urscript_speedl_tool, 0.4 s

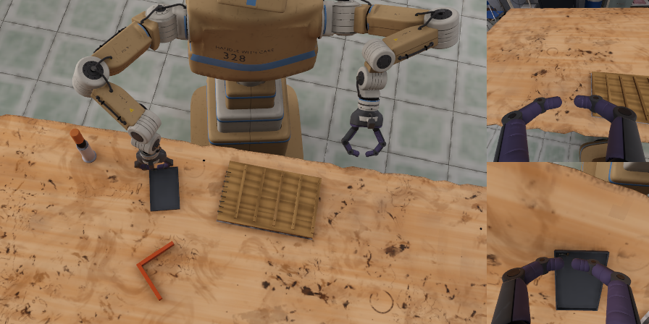R -251 1718 652, 0 100 1, 100 0 7, 10, tips 0 -14 130, 0 13 130. L 383 1509 614, -3 67 -74, -100 0 4, 17, tips 0 17 130, 0 -16 130. Base. Camera 1742, 2 93 37, 100 -2 0

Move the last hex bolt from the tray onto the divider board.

speedl(in_tool([0.001, -0.002, 0.032, 0.00, 0.00, 0.00]), a=5) # right
rq_move(235) # right
set_thumb([0.000, 0.000, 0.000]) # right
set_index([0.000, 0.000, 0.000]) # right
speedl(in_tool([0.000, 0.000, 0.000, 0.00, 0.00, 0.00]), a=5) # left
rq_move(221) # left
set_thumb([0.000, 0.000, 0.000]) # left
set_index([0.000, 0.000, 0.000]) # left
set_base([0.000, 0.000, 0.000])
